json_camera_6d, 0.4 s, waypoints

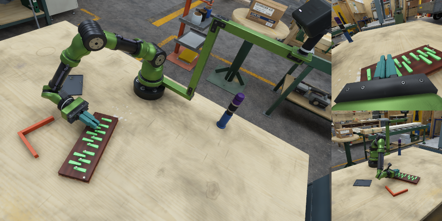R -280 53 737, 82 57 -4, -46 62 -64, 6. Camera 1460, 18 -64 -74
{"arm": {"position": [-0.280, 0.053, 0.737], "rotation": [0.336, -0.542, -0.771, -0.461, 0.619, -0.636], "gripper": 0.006}}

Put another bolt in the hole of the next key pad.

{"arm": {"position": [-0.280, 0.062, 0.741], "rotation": [0.321, -0.552, -0.769, -0.478, 0.607, -0.635], "gripper": 0.000}}
